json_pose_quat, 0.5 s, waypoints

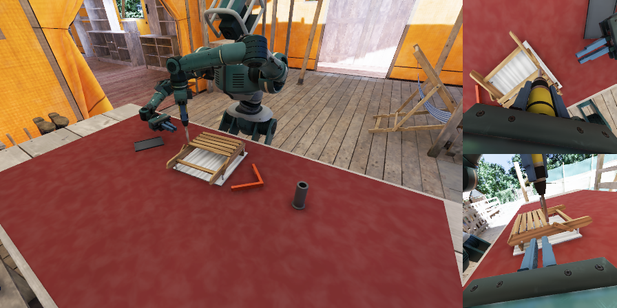R 400 -155 108, -1 99 -16, 100 1 0, 10. L 426 -24 222, 1 -1 -100, -71 -70 0, 34. Base. Camera 992 627 598, -67 -48 -57, -57 82 -2
{"right": {"position": [0.400, -0.155, 0.108], "rotation": [0.459, -0.538, -0.540, -0.456], "gripper": 0.010}, "left": {"position": [0.426, -0.024, 0.222], "rotation": [0.000, 0.922, -0.386, 0.006], "gripper": 0.034}, "base": [0.000, 0.000, 0.000]}

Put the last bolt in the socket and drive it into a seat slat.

{"left": {"position": [0.427, -0.024, 0.212], "rotation": [0.001, 0.922, -0.386, 0.007], "gripper": 0.000}}
